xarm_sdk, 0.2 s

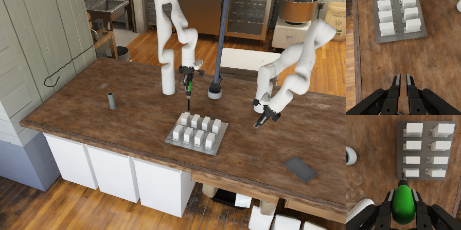R 315 -92 256, 0 2 -100, 100 -2 0, 34. L 459 342 201, -7 -41 -91, -99 17 0, 11. Camera 1689 368 1190, -72 -30 -62, -36 93 -3
right.set_servo_cartesian([314.7, -92.0, 256.3, 179.8, -1.1, 89.1])
right.set_gripper_position(341)
left.set_servo_cartesian([459.2, 341.9, 200.5, 179.8, -24.6, -99.8])
left.set_gripper_position(109)

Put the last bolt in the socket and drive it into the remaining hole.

right.set_servo_cartesian([316.6, -93.7, 231.2, 179.9, -1.0, 88.9])
right.set_gripper_position(244)
left.set_servo_cartesian([459.1, 341.9, 200.4, 179.8, -24.6, -99.8])
